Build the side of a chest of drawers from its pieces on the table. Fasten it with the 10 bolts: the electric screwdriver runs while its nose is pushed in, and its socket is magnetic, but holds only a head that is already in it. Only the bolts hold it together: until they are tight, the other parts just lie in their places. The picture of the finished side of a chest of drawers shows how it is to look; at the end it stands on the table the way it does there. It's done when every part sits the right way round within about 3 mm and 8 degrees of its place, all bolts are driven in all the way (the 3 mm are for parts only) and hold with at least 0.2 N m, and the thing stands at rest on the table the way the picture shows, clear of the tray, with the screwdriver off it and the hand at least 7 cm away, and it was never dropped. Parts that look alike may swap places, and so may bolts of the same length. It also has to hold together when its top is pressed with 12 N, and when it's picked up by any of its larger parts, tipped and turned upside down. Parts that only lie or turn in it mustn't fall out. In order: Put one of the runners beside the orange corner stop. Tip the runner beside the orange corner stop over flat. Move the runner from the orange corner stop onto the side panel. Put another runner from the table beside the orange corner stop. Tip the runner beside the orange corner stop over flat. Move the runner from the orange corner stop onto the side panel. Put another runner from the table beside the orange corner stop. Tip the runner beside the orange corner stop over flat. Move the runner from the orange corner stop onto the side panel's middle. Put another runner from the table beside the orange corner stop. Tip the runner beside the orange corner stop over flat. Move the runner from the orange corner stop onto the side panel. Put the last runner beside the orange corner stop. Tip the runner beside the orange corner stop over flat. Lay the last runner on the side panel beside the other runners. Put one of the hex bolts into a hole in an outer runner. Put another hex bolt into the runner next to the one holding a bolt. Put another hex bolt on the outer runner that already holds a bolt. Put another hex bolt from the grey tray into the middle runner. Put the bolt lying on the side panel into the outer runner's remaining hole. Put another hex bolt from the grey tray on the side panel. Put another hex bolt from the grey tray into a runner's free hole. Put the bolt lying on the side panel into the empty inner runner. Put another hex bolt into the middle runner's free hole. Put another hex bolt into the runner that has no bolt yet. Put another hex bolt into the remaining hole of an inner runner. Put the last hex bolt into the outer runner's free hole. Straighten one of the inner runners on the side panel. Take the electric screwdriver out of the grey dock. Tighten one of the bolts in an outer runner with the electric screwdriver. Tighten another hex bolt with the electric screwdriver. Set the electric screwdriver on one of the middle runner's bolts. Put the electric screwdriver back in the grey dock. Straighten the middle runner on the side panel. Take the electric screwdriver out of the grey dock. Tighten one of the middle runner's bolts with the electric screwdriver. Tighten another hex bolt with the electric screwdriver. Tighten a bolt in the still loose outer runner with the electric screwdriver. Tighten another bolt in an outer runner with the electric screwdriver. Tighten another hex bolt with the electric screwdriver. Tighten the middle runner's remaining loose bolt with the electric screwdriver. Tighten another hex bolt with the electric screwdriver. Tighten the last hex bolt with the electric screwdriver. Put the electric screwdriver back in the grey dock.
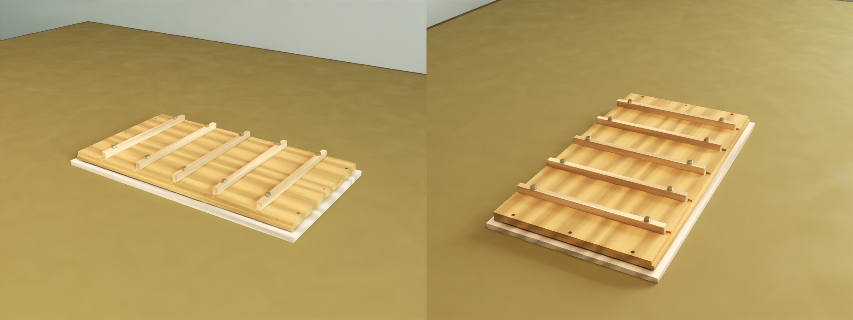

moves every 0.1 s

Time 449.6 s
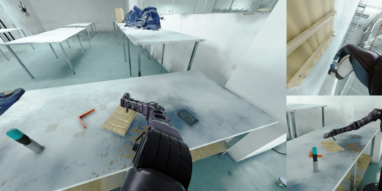C540 R473646417555548568419511558006t515526590i515553591m505536562r492534555l483533550e517600332 E430539

B477485459
B487491475
B493495486
B491491481
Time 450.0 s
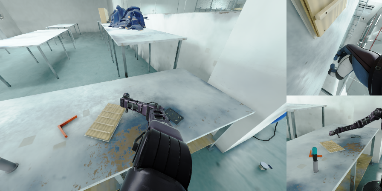C540 R471646417555548568419511557006t515526590i515553591m505536562r492534555l483533550e515600332 E430539

B483483465
B476478453
B474477452
B480481462
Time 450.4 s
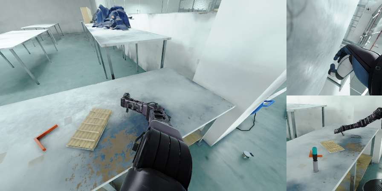C540 R472646417555549568419511557006t515526590i515553591m505536562r492534555l483533550e515599331 E430539

B489490478
B495494487
B492488478
B485479461
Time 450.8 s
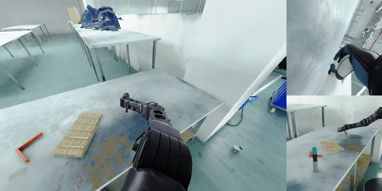C540 R473645417555548568419512557006t515526590i515553591m505536562r492534555l483533550e518600333 E430539

R506501503 B480473450
B480473451
B485479462
B492490481
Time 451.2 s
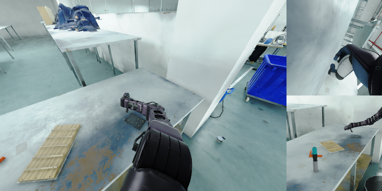C540 R471646416555549568419511557006t515526590i515553591m505536562r492534555l483533550e514599331 E430539

hold
hold
hold
hold
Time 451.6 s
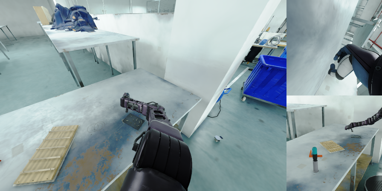C540 R472645417555548568419512557006t515526590i515553591m505536562r492534555l483533550e516599333 E430539

hold
hold
hold
hold
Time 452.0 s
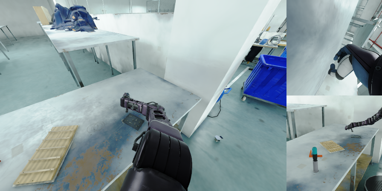C540 R472646417555548568419512557006t515526590i515553591m505536562r492534555l483533550e516600332 E430539

hold
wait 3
R500499498499500501500t500501500i500499500
R502499494496500503500
R503499489493500505500
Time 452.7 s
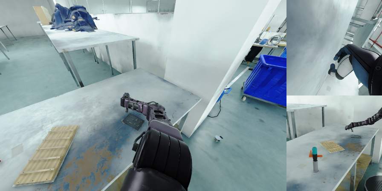C540 R472646416554551567419511557005t515527590i515552591m505536562r492534555l483533550e517599332 E430539

R504499484491500507500
R506498481488500509500
R507498478486499510500
R507498476485499511500
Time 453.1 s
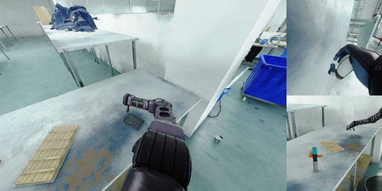C540 R474646410548565559417511555005t515527590i515552591m505536562r492534555l483533550e526594334 E430539

R507498475484500511500
R507498475484500511500
R507498476484500511500
R508498476484500511500
